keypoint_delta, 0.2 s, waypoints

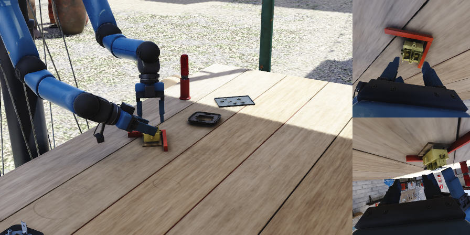R -103 643 1431, 77 51 39, -46 1 89, 56. L -98 655 1524, 2 96 -28, 100 0 6, 61. Base. Camera 740, -1 39 92, 100 2 0

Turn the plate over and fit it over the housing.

L499491499 B500500500
